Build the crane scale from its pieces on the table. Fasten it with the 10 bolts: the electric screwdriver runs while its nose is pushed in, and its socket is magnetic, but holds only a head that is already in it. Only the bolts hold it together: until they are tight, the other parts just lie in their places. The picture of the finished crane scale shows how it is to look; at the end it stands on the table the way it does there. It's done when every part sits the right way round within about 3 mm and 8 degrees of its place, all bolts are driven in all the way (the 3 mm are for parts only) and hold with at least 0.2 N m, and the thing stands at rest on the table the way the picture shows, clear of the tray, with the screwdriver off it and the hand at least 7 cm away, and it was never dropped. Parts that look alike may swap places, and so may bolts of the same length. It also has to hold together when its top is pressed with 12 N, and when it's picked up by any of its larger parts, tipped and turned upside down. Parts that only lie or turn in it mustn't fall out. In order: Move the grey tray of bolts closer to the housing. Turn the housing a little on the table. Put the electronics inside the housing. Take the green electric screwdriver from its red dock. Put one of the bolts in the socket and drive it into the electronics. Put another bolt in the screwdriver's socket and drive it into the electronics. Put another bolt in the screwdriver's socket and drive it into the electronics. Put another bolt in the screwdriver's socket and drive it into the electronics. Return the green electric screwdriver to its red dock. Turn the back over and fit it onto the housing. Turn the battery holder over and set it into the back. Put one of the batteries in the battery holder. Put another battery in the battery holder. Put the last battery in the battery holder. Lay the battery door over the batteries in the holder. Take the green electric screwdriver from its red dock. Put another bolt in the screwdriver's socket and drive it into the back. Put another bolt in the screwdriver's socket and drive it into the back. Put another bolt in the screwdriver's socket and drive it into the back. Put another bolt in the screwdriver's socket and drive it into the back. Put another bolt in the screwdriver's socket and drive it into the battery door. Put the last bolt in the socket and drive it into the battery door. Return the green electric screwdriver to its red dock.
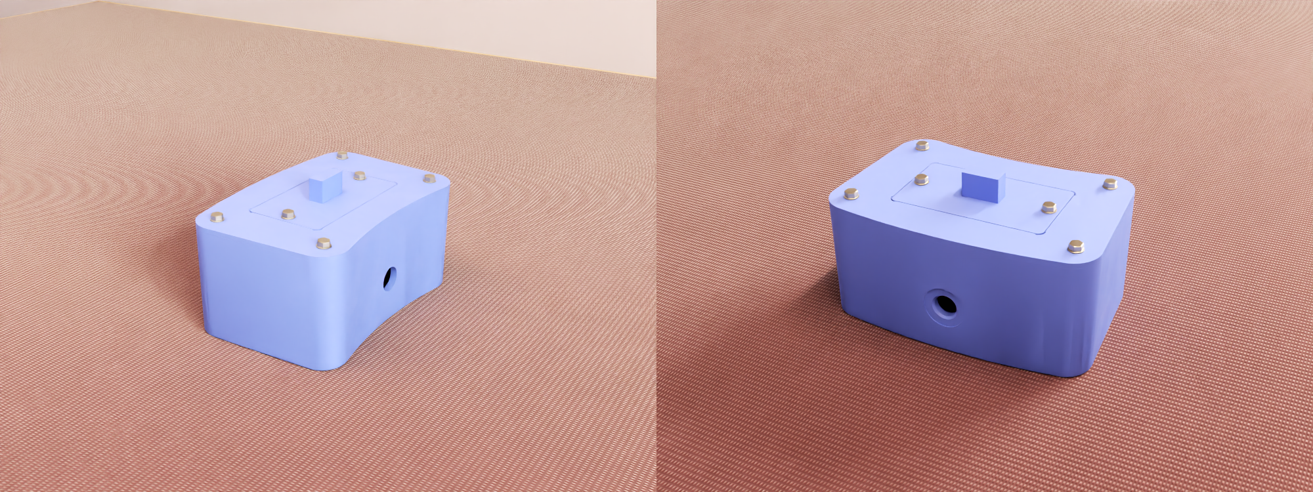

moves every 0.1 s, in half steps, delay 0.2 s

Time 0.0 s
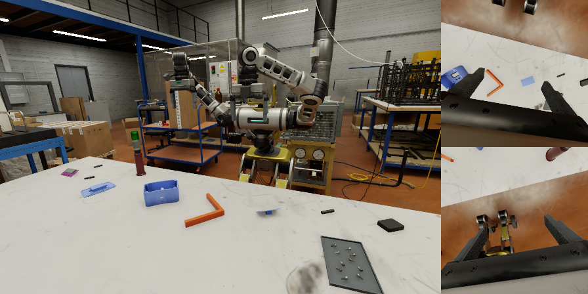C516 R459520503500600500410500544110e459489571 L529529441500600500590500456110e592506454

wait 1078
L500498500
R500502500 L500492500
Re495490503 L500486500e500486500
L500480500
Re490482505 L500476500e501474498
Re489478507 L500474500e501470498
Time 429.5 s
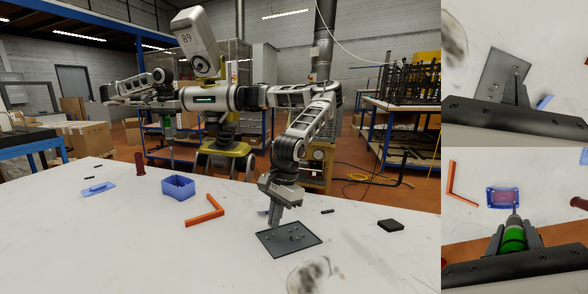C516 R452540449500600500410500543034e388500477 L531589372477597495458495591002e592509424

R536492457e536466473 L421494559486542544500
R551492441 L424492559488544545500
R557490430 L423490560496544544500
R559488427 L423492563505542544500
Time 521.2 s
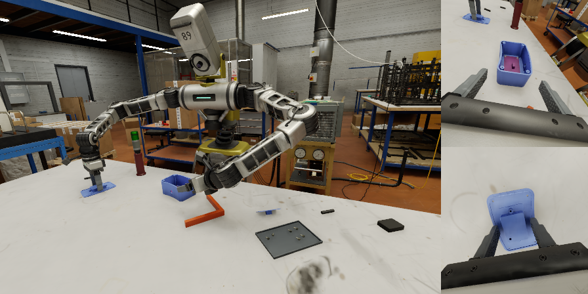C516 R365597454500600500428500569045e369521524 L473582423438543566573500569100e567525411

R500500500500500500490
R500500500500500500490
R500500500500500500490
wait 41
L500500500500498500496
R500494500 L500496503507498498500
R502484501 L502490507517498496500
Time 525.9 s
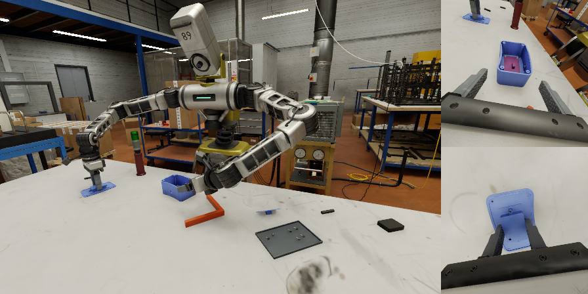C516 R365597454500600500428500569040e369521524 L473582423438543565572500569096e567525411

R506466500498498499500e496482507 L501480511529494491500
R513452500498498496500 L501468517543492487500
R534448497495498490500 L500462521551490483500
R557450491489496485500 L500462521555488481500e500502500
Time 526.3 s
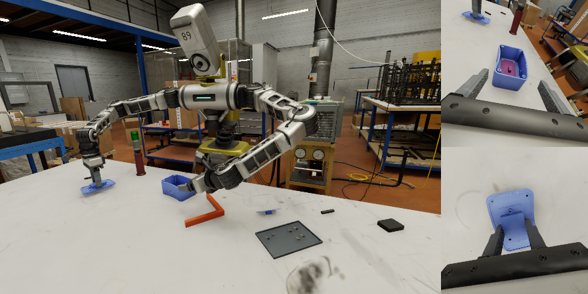C516 R367590454501600499427501568040e368518525 L473578426437533571569481570096e567526411

R578454485483492480500 L500462521558488481500
R591456483480492475500 L499460520558490481500
R598458484479492472500 L499460520558490484500
R600458485479492472500 L499460520557488485500
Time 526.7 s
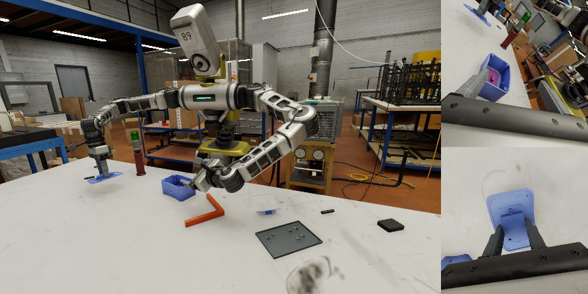C516 R382580452515598488425519564040e368517530 L473569430434511575558444559096e568527411

R601456486478490473500 L499460517557488488500
R603452487480492475500 L497458516559490490500e513510509
R601454486481492473500e499494504 L497458516560490491500
R598456486481490470500 L497458513559488492500
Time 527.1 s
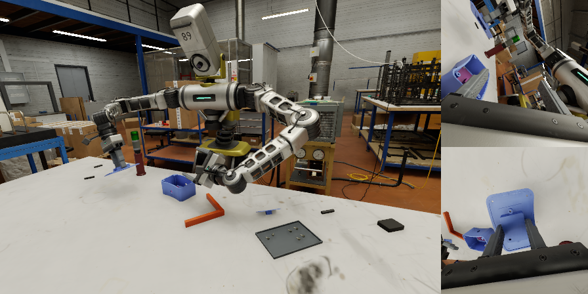C516 R403571449534591475428542554040e368516532 L473560434429487569547418533096e571530414

R597458488481490470500 L500460513559488492500
R597458488482492472500 L500462513556488493500
R598456489482492472500 L498468509548490493500
R600454491483492470500 L498476506539492494500
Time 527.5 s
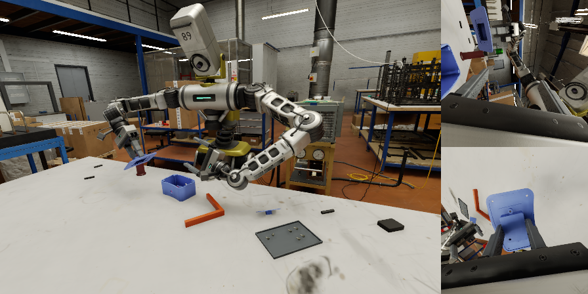C516 R425561446553577466435563543040e368517531 L473552437422465551540408499096e576532417

R597454491483492470500 L500486503525496498500
R596454489482492472500 L502496501511498499500
R593456490482492472500e504516464 L500498500
R588456489484492473500
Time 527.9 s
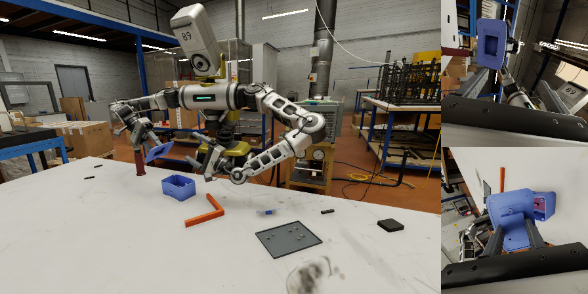C516 R446552444570560461448580530040e368520526 L472548438419458541538409482096e578534419

R570464491487494478500
R548476496492496485500
R525486498496498492500
hold
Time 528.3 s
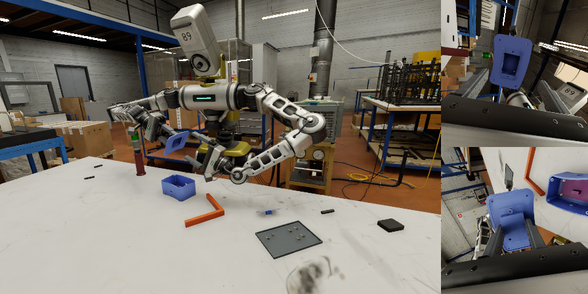C516 R461544442580544459461590520040e369524519 L472548438419458541538409482096e578534419

hold
hold
hold
hold
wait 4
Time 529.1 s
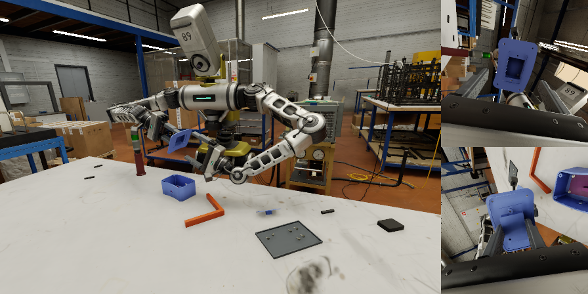C516 R462543442581543460462590519040e370524518 L472548438419458541538409482096e578534419

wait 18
L497500500
L493496502
L485492505e488496492
L475486511
L468484512
L470486511501502498500
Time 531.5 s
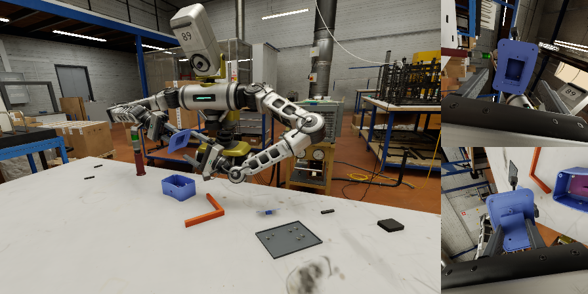C516 R462543442581543460462590519040e370524518 L469547439419458541538409482096e576534418

L475488511
L484492507
L490496505
hold
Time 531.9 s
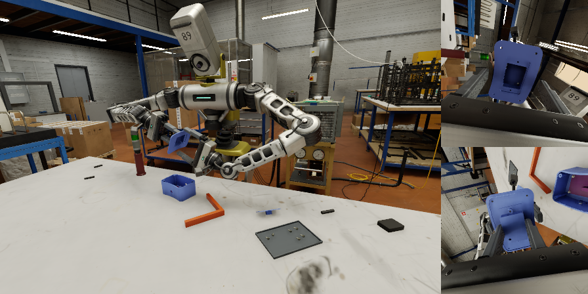C516 R462543442581543460462590519040e370524518 L464544441419458541537409481096e573535417

hold
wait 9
L499498502
hold
hold
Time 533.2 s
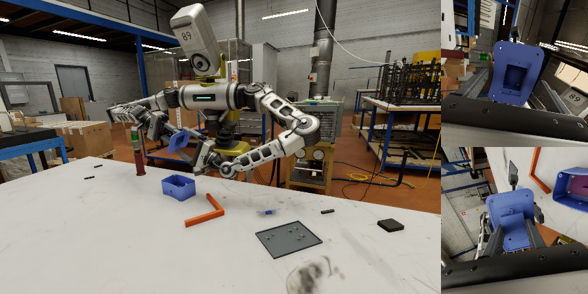C516 R462543442581543460462590519040e370524518 L463544441419458541537409481096e573535417

L500500500500500500460
L500500500500500500460
L500500500500500500460
L500500500500500500490
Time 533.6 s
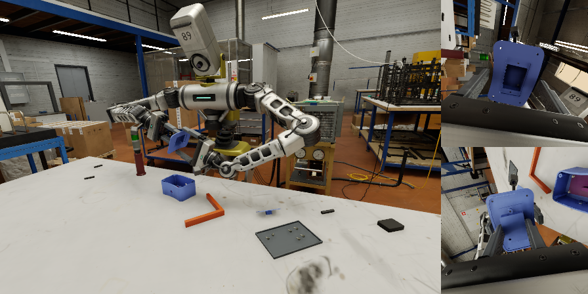C516 R462543442581543460462590519040e370524518 L463544442419458541537409481081e573535417

L500500500500500500490
L500500500500500500490
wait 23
R500500500498500499520
hold
hold
hold
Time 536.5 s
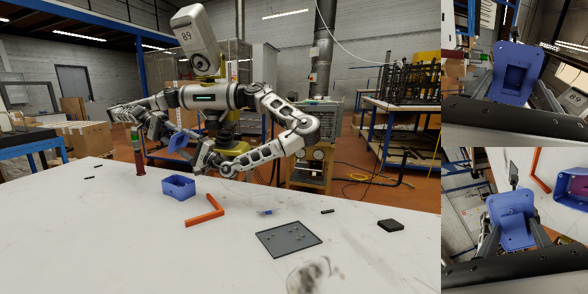C516 R462544442581542459462591519060e370524518 L463544442419459541537409481080e573535417

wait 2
R496498502
R488492505 L501500498
R476486513 L505504497
R462478520 L512508492498502499500
R447472526 L515514489492508494500
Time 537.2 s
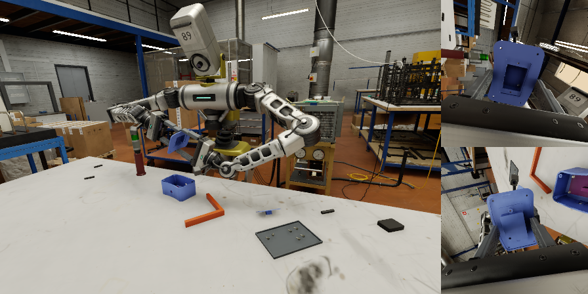C516 R460542442581542459462591519060e369523521 L463544441419458541537409481080e573535417

R433464532 L506518487485518484500
R425458536 L495520488478526476500
R419452536 L485522490472534471500
R425454536 L481524492469538468500e440436459
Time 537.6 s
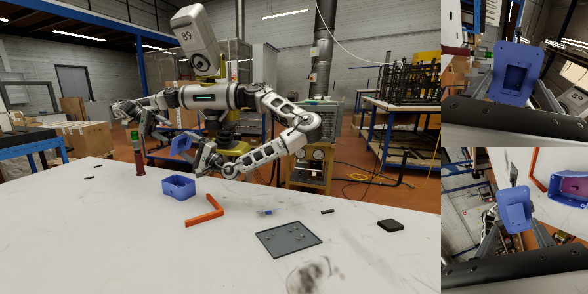C516 R448536449581542459462591519060e368518536 L465547439420468551528405485080e572529414

R441464529 L478524492468540467500
R460478519 L479522490466540466500
R482492509 L481522489465538467500
R495500503 L481524489462538470500
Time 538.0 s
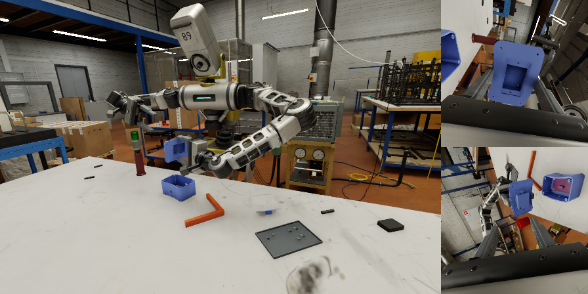C516 R434527456581542459462591519060e370512548 L461552437435500576504400503080e557516406

L481524489460538476500
L482522484457538482500
L483522483456540486500
L483522480454540490500e412454514
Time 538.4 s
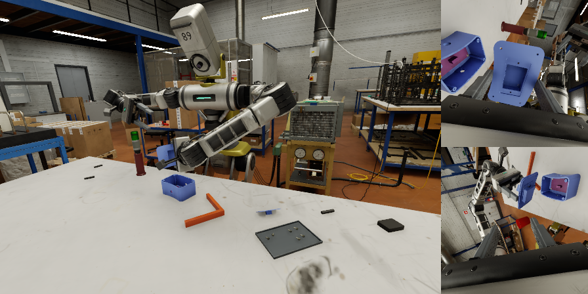C516 R432527456581542459462591519060e370512548 L457557434461534586489406533080e539504404

L483522477454540490500
L483520477454538492500
L481520476454538495500
L480518475454538498500
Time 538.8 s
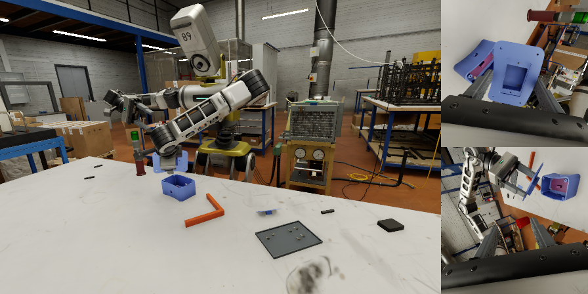C516 R432527456581542459462591519060e370512548 L454562430490564576496423564080e520496408

L478516473454538505500
L475516474454540511500
L474516472456540515500e467466527
L472516471457540516500
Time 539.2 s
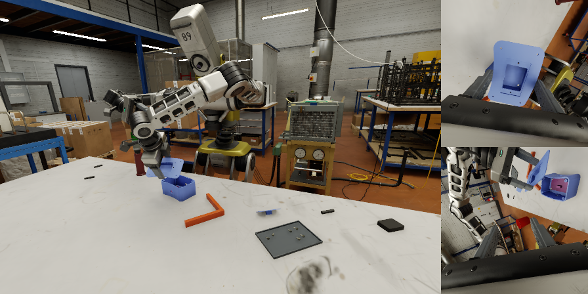C516 R432527456581542459462591519060e370512548 L449566424507586550519450584080e509490414

L472514471456538518500
L472516474459536518500e491484511
L474518478464532514500
L480522483472524511500
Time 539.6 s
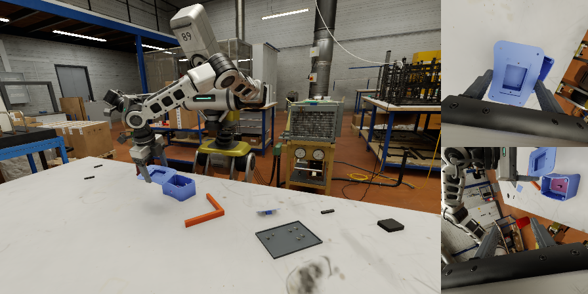C516 R432527456581542459462591519060e370512548 L443569418506598518548482586080e505484418

L488520490484514507500
L495514496
L498508499499502502500
hold
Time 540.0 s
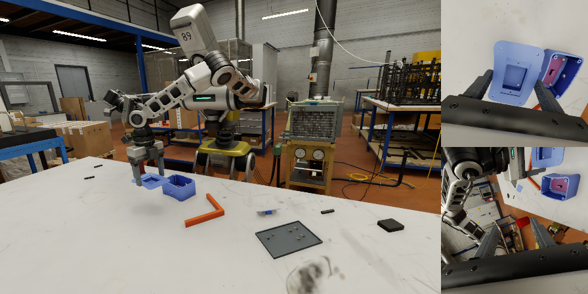C516 R432527456581542459462591519060e370512548 L440573415500600500562500579080e503484420

hold
hold
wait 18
L505500507
L513500516501500498500
